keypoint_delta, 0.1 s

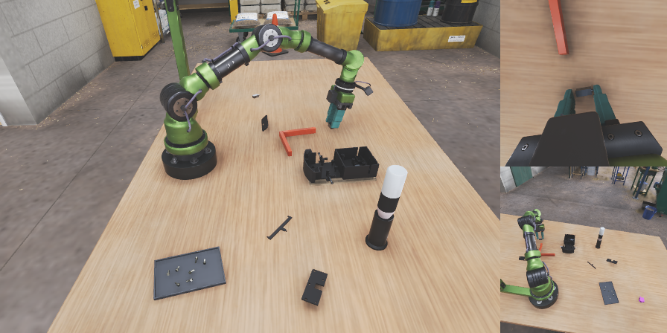R 273 558 996, -20 98 -4, -20 0 98, 35. Camera 579, -3 60 80, 100 5 0

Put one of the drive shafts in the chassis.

R500500500500500500500500500
